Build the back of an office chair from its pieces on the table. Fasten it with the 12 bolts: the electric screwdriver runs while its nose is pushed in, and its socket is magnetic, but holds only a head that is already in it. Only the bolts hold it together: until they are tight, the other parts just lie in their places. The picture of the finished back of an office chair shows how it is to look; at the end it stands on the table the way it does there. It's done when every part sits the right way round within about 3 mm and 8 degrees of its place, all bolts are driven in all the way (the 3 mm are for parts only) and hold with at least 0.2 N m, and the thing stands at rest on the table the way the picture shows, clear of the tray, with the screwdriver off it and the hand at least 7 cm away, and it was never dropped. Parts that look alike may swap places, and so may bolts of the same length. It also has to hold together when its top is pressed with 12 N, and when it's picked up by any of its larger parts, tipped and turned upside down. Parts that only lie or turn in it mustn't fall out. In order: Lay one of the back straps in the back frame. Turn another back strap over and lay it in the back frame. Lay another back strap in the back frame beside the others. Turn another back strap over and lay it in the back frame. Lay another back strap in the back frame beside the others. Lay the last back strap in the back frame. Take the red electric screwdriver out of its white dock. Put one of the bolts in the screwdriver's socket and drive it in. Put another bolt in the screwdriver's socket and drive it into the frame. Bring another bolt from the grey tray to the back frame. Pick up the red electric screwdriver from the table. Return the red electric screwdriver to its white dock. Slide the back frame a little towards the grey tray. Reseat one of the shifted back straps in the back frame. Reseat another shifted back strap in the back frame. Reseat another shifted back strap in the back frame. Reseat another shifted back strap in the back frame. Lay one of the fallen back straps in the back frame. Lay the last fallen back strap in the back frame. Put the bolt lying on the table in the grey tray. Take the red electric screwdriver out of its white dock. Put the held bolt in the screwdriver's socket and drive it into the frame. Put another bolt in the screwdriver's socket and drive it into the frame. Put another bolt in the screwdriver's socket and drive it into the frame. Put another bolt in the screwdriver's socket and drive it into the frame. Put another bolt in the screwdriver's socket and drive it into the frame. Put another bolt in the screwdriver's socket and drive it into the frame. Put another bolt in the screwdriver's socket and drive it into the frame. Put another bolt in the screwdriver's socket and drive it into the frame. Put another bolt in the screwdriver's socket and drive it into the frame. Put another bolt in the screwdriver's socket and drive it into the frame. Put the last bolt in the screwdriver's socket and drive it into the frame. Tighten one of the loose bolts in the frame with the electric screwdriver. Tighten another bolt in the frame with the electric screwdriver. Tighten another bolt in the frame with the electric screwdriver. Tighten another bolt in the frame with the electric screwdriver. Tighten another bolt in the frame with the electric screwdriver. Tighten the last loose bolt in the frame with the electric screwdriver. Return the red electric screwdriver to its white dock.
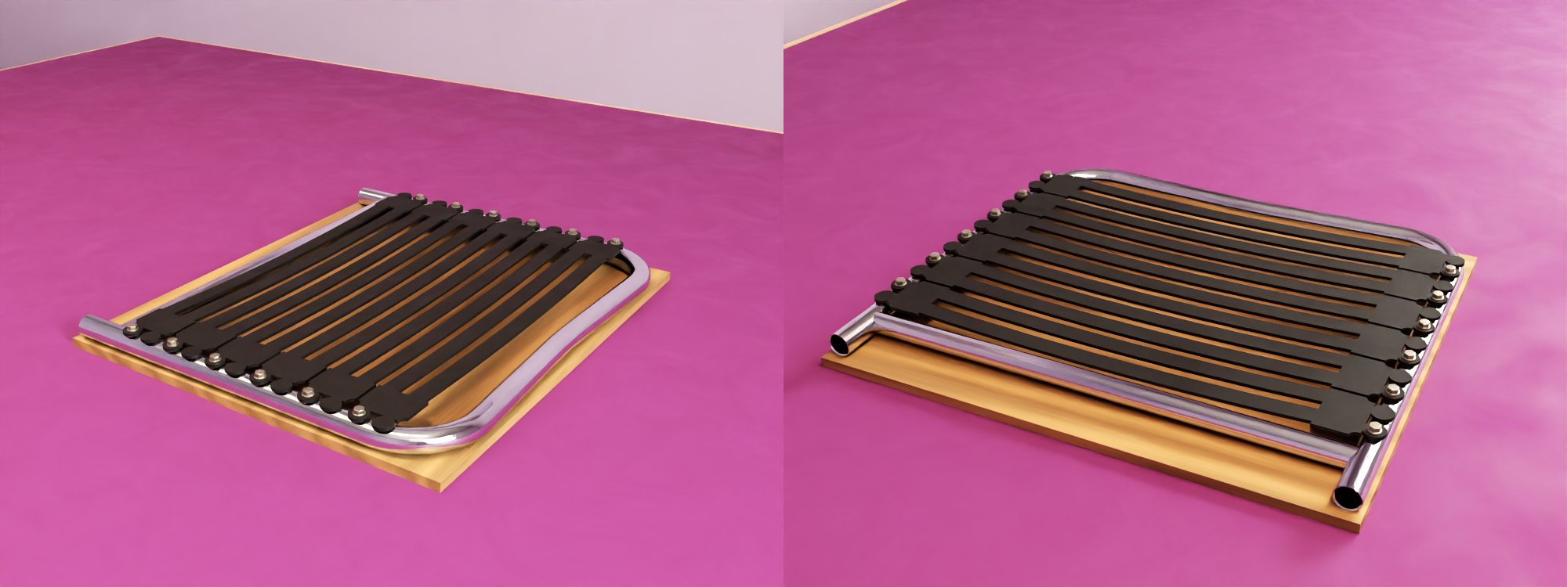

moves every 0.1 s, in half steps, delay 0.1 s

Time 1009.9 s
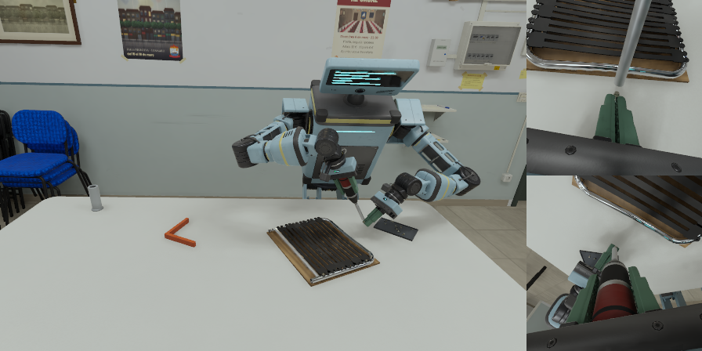C522 R582616491549586514420538547037e491590519 L605653497431570481473500596002e713623537

R504512506
R504514506
R502512504 L500498500
R502506502
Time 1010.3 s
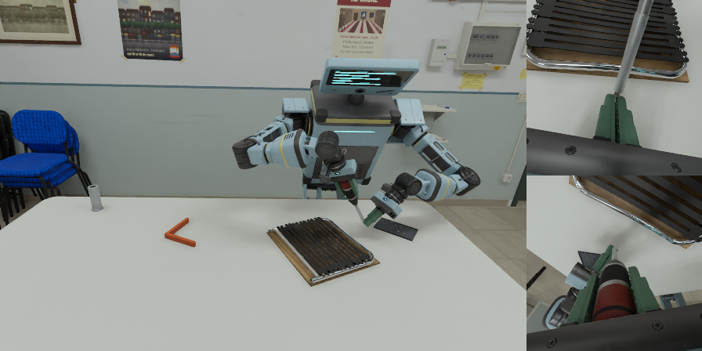C522 R583619491549586514420538547037e491591519 L605653497431570481473500596002e713623537

R500502500498496498500
R502500502484470495500
R504500502465440491500
R506498502457424489500
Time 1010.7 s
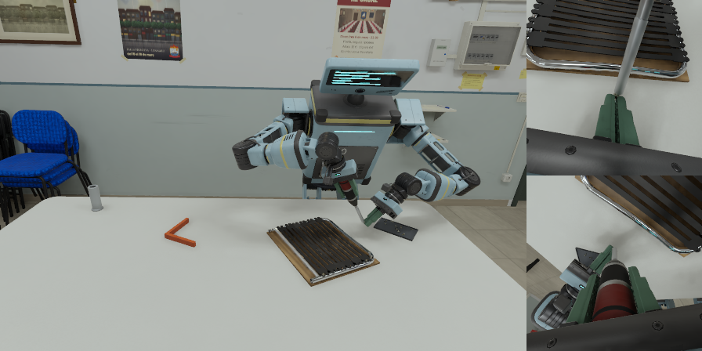C522 R584619491549586514415544530037e491592519 L605653497432570481473500596002e713623537

R506498502455422490500e506502498
R506498502455422490500
R506498502455420488500
R506498502457420487500
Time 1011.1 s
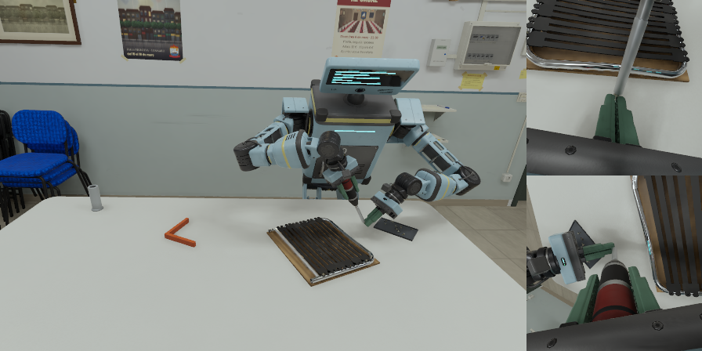C522 R585618491548587513422549462037e493593518 L605653497432570481473500596002e713622537

R504498500457422487500
R504498502455422488500 L500498500
R502498502459430489500
R502498500490482497500
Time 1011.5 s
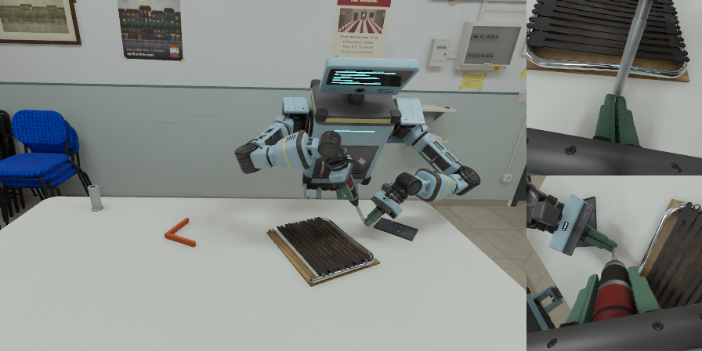C522 R586618491549586513465533412037e494595518 L605653497432570481473500596002e713622537

R500500496525544506500
R498502494541572511500e494488500
R496502494543580511500
R496502498543580513500
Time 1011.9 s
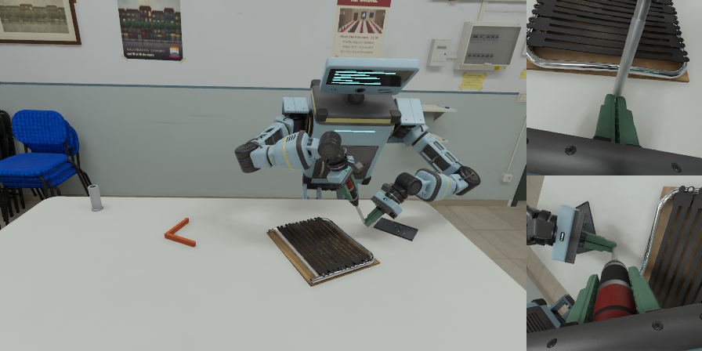C522 R585618491549586514439545435037e494594518 L605653497432570481473500596002e713622537

R496502498543580513500
R494502500543578513500
R494500502543578513500
R496500502543578513500
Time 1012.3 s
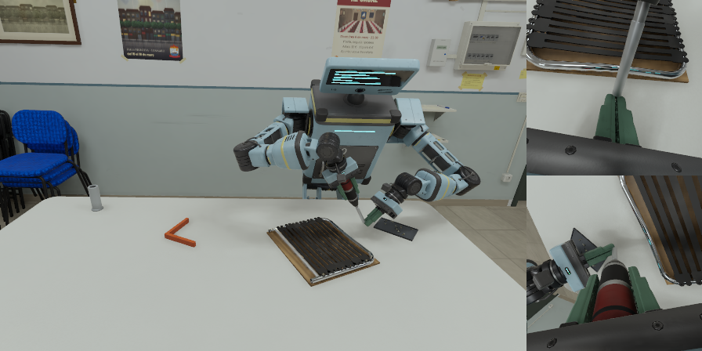C522 R584619491549586514414550498037e493593519 L604652497431570481473500596001e713622537

R498498502541572513500
R500498502510518503500
R502496502475456494500
R504496502459426491500e506500496
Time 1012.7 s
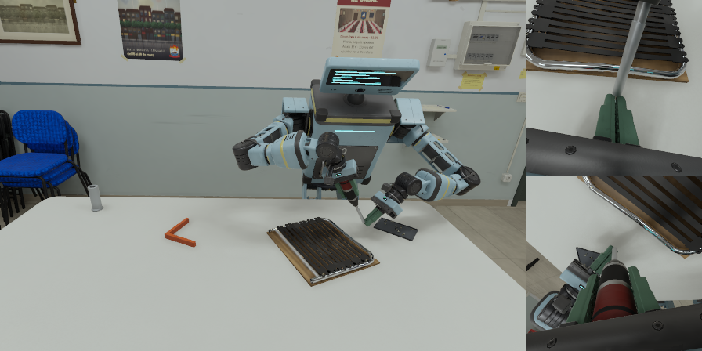C522 R584619491549586513415544529037e492592519 L605652498431570481473500596002e713622537

R506496500457422489500
R504496500457422489500
R502498500457422487500
R500498500457422487500
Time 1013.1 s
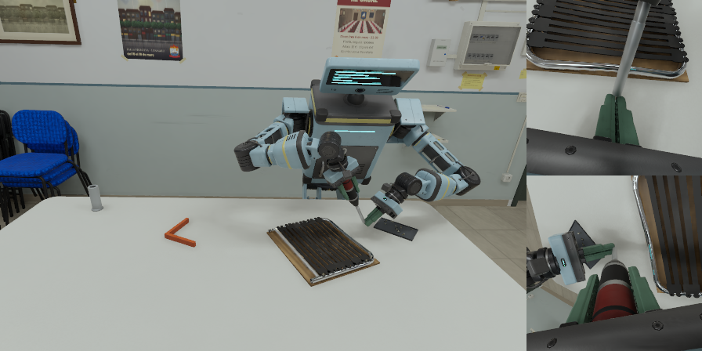C522 R585619491548586513422550462037e493593518 L605652497431570481473500596001e713622537

R500498502455422490500
R502496502455420490500
R502496502457426489500
R500498502475460494500
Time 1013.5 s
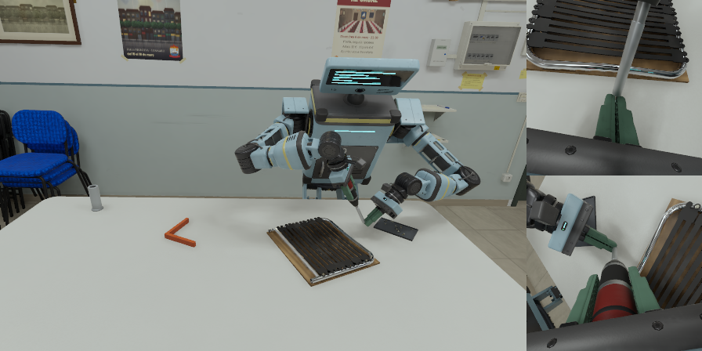C522 R586618491548586514465533412037e494595518 L605652497431570480473500596001e713622537

R498500502498498498500
hold
R500500500502504502500
hold
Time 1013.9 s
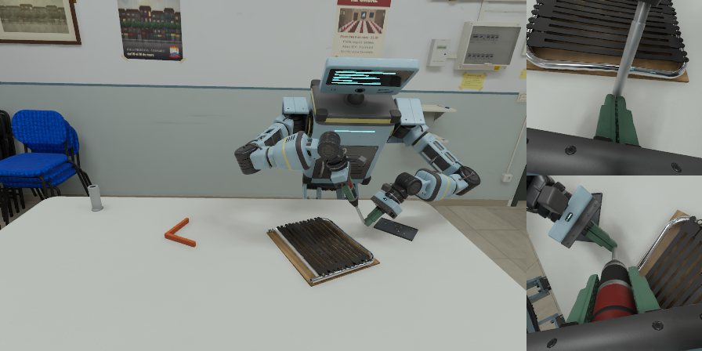C522 R586618492549586513472530409037e494596519 L605652497431570481473500596001e713622537

hold
hold
hold
hold
hold
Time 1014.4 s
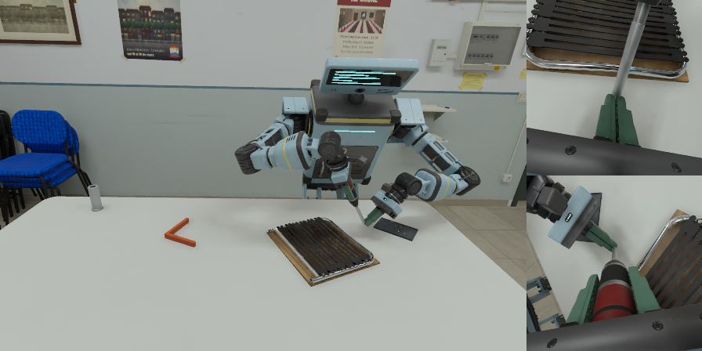C522 R586618492549586513472530409037e494596518 L605652497431570481473500596000e713622537

L500502500
hold
R500496500
hold
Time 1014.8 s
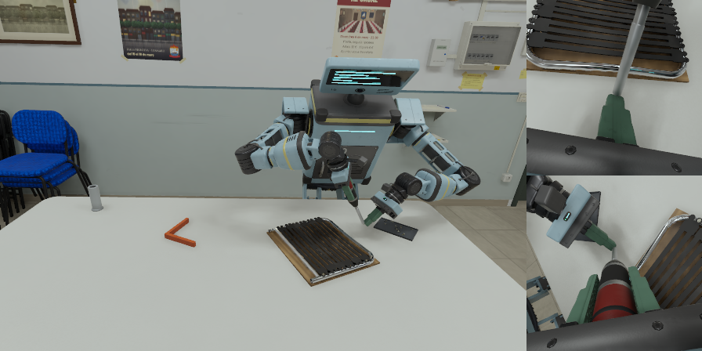C522 R586619491548587513471529409037e494596518 L605652497431570481473500596000e713622537

hold
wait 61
L498500500500500500514
L498500500500500500510
hold
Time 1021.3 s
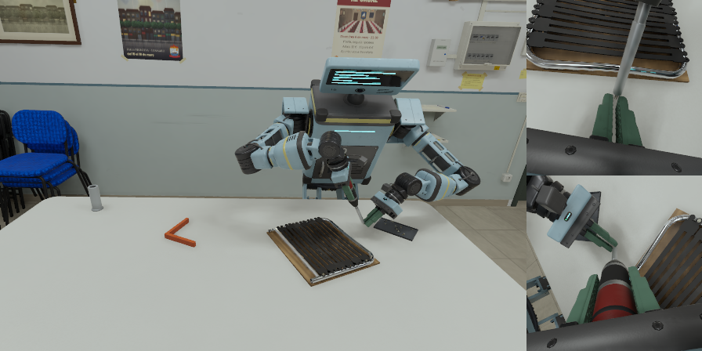C522 R586618491548587513472529409037e494596518 L604653497431570481473500596011e713622537

hold
R498496500 L502500500
R498494500 L502504500
R494490502500502500500 L504506502500502498500
R487488507502508506500 L510506505496506494500
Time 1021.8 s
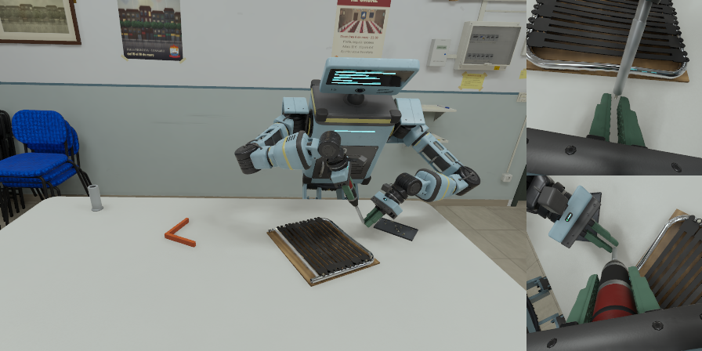C522 R586618491548587513472530409037e494596518 L605653497431570481473500596010e713623538

R479486518505514512500 L521504508491512487503
R472488532508522519500e484470503 L535504515484524475500
R466490547508532527500 L548504520479536466500
R459494561509542533500 L560504521475548458500
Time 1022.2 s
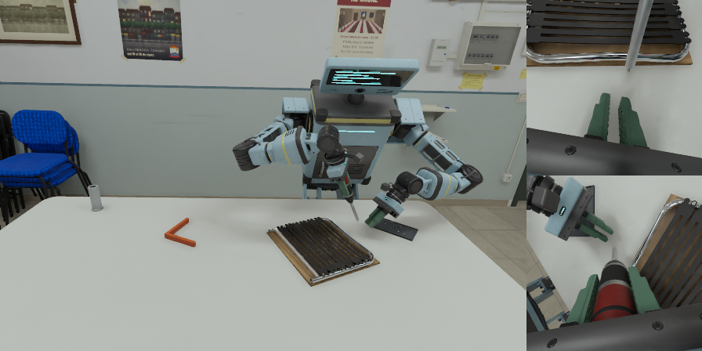C522 R581616495542590511459529414037e492592519 L609654499437576482484510598013e715619537

R455500570507548536500 L570504520474558450500
R455506570505550538500 L574504522478566448500
R459508563503548536500 L576506522484570449500
R466508555500542530500 L578506524490572451500
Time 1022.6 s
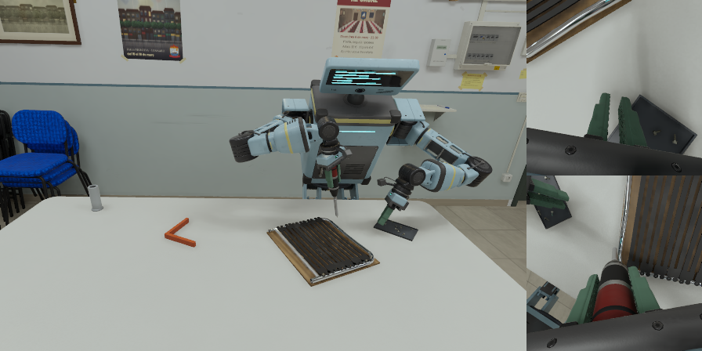C522 R572616510519598505426517435037e489585520 L623655504461591488532525591013e719609533

R473508544500534522500 L572508524494568454500
R482506531499524516500e506478496 L562510521499560462500
R491504519499514510500 L547512516504548470500
L533510511504532480500
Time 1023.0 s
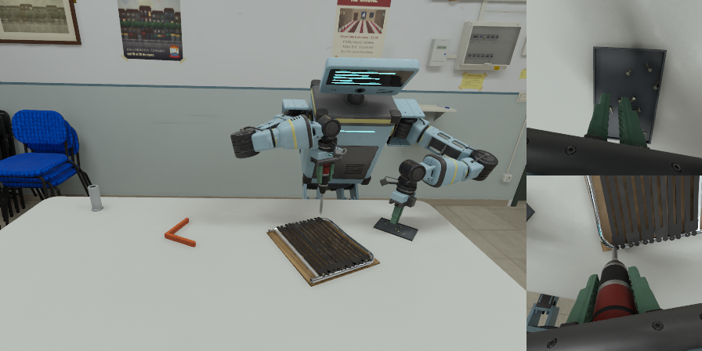C522 R565618520501600501410501457037e490580519 L639656509489599496578511561013e720601530

R500500502 L521506506503520488500
R500498500500500500500 L508502503502510494500
hold
L500500500
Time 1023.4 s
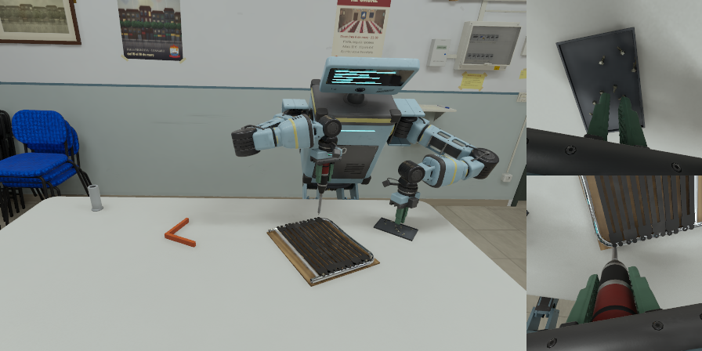C522 R565619520499600501409500459037e490580518 L643658511500600499588501547013e719600529

hold
hold
hold
hold
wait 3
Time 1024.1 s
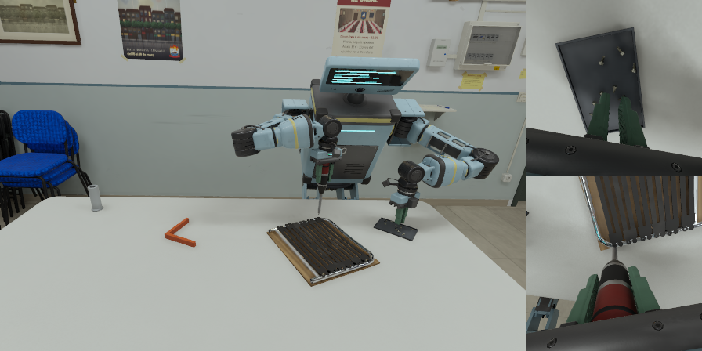C522 R565619520499600500409500459037e490580518 L643658511500600499588501547013e719600529

hold
hold
hold
hold
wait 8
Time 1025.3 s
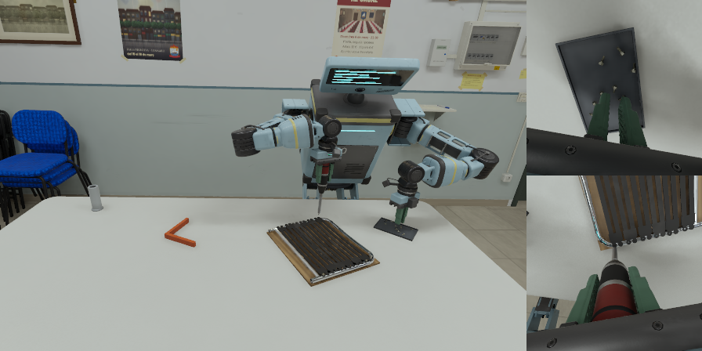C522 R565619520499600500409500459037e490580518 L643658511500600499588501547013e719600529

hold
hold
hold
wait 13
L498502502500498500500
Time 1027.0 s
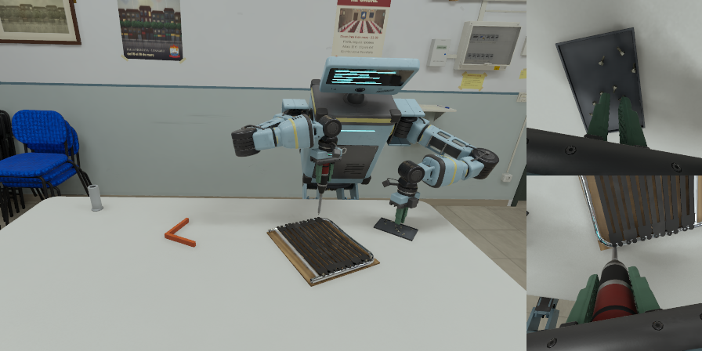C522 R565619520499600500409500459037e490580518 L643658511500600499588501547013e719600529

L496506506500496500500
L493512513500494500500
L491518515500492500500
L493520513500492500500
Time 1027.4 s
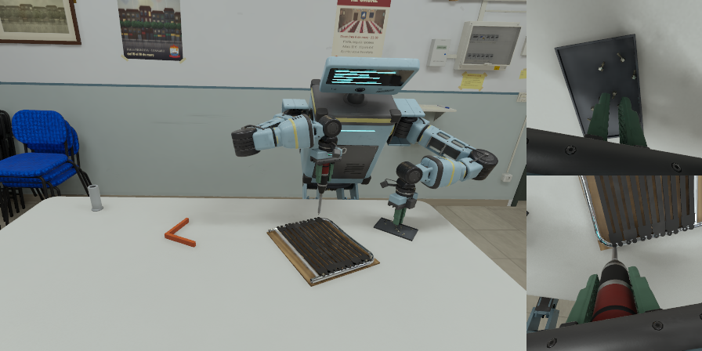C522 R565619520499600500409500459037e490580518 L642660513500600499587501550013e718601529

L495520508500494500500
L496516506500496500500
L498508502
L500504502
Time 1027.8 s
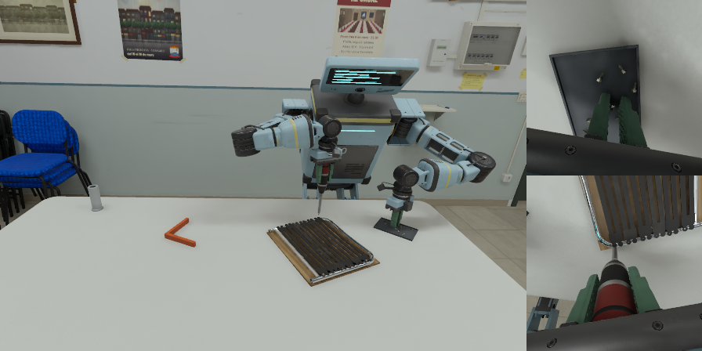C522 R565619520499600500409500459037e490580518 L641664514500600499584501554013e717604529

hold
L500500500
hold
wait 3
L500500500500500500497
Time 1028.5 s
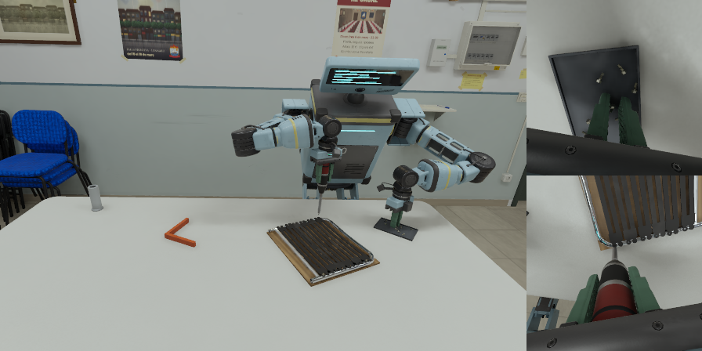C522 R565619520499600500409500459037e490580518 L641664514500600499584501554013e717604529

hold
L500500500500500500497
hold
hold
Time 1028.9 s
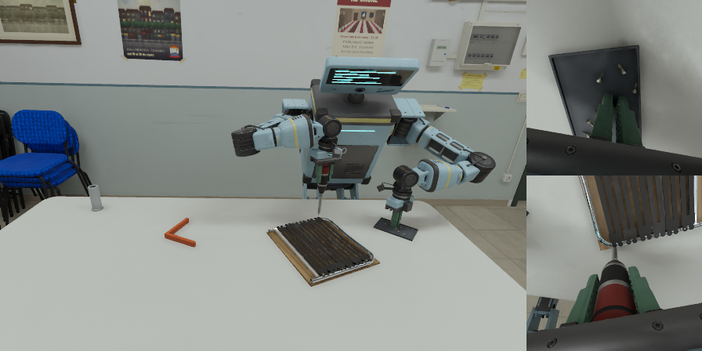C522 R565619520499600500409500459037e490580518 L641664514500600499584501554006e717604529

L500502500
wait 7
Le499524508
Re498492500
L500502502
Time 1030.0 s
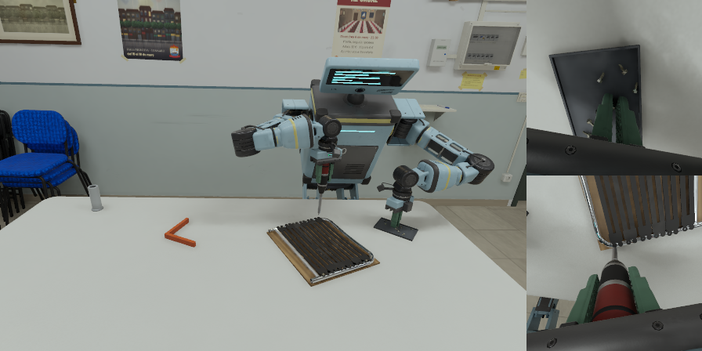C522 R565619520499600501409500459037e490580518 L641664514500600499584501554006e717606530

L500500500
L500496502500498500500
L498490502500484500500
L494488502500468500500
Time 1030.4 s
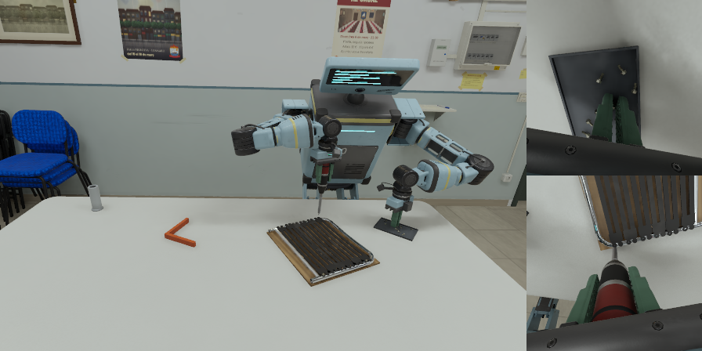C522 R565619520499600501409500459037e490579518 L641663514500600499583501555006e717607530

L489492507500452500500
L489496511500440500500
L491502509500448500500
L494510504500466500500
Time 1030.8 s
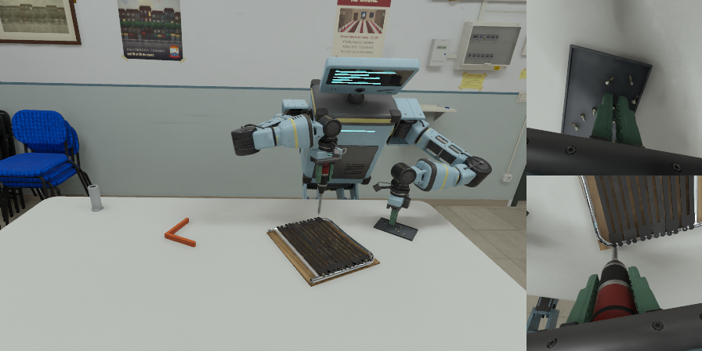C522 R565619520499600500409500459037e490579518 L639662516500600499557500582006e716609530

L496512502500482500500
L498508502500494500500
L500504500
hold
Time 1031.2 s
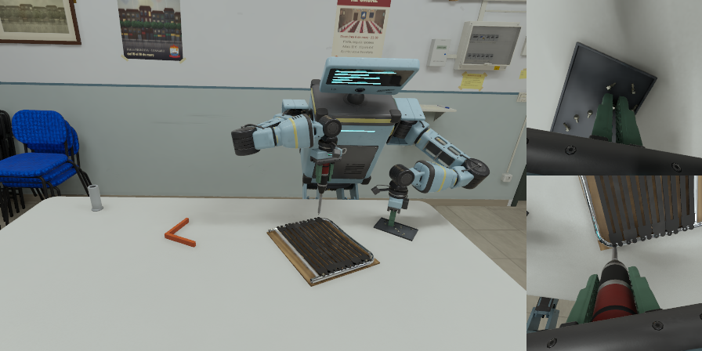C522 R565619520499600500409500459037e490579518 L639664517500600499546500589006e715611531

hold
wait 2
L500500500500500500505
hold
hold
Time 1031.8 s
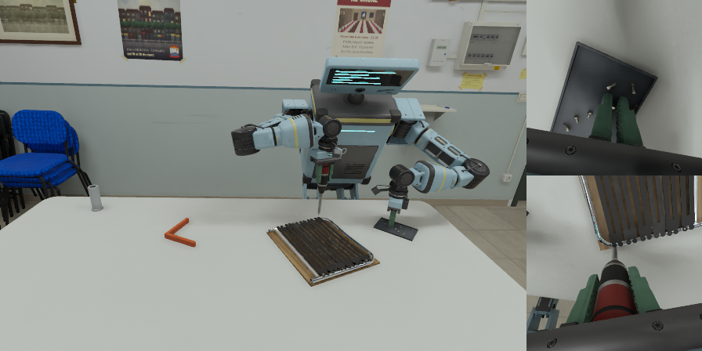C522 R565619520499600500409500459037e490579518 L639664516500600499547500589011e715612531

hold
hold
L502496498
L504488498
L515480493500500500503
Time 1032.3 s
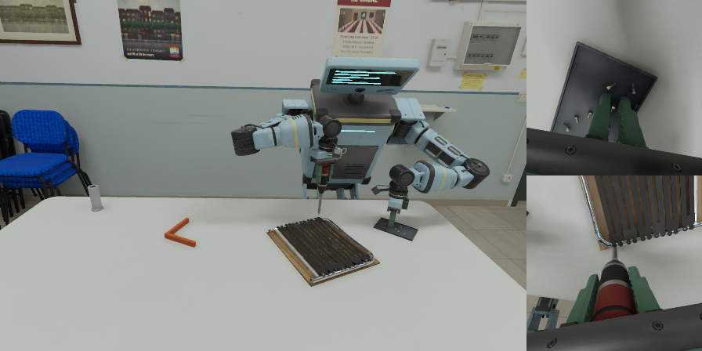C522 R565619520499600500409500459037e490579518 L639664516500600499547500588011e715611531

L527476488
L529478486500500500495
L523484488
L513492493
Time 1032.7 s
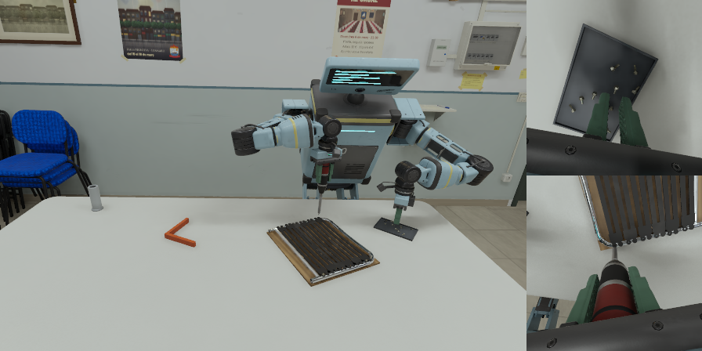C522 R565619520499600500409500459037e490579518 L644659514500600499546501589012e719608532

L504498498
hold
hold
hold
hold
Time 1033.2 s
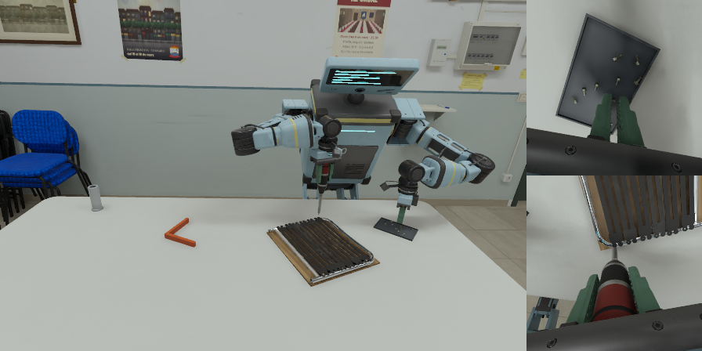C522 R565619520499600500409500459037e490579518 L645658513500600499546501589009e720607533

hold
hold
hold
hold
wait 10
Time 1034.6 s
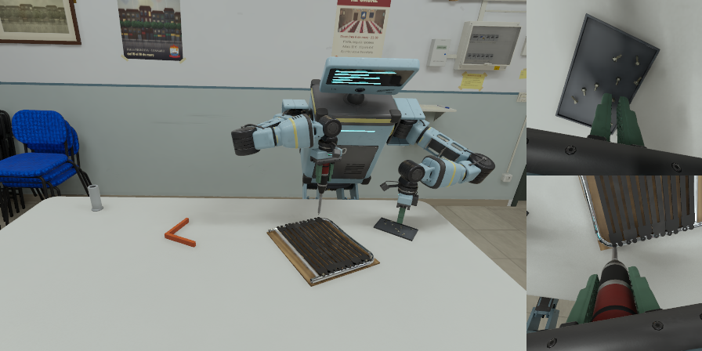C522 R565619520499600500409500459037e490579518 L645658513500600499547501589009e720607533

hold
hold
hold
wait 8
L498504502
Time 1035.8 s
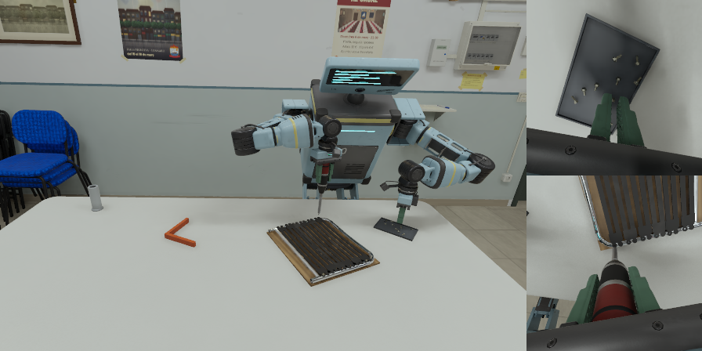C522 R565619520499600500409500459037e490579518 L645658513500600499546501589009e720607533

L494510504
L491516507
L490520505
L492520505
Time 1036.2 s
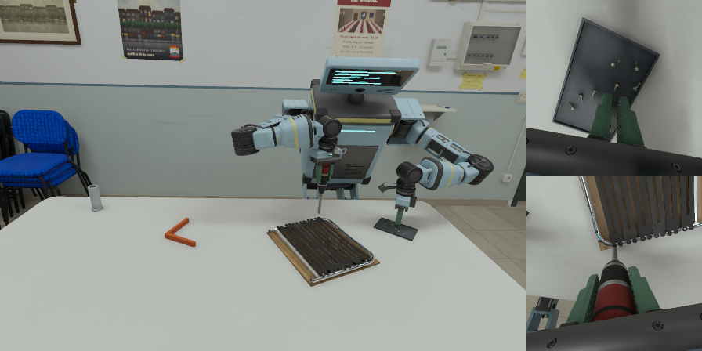C522 R565619520499600500409500459037e490579518 L644661514501600499547500588009e719608533

L494516504
L498510500
hold
L500502500
